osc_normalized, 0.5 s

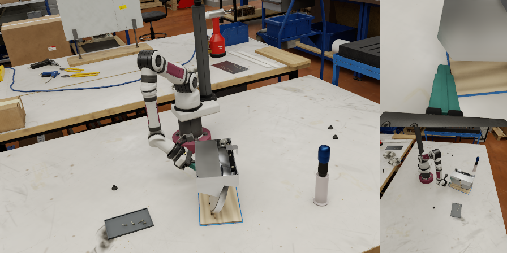R 286 -47 15, 37 63 -68, 86 -50 0, 0. Camera 1382 -471 818, -85 29 -45, 37 92 -10

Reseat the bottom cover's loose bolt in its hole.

[-0.042, -0.106, 0.001, 0.000, 0.000, 0.000, 1.00]
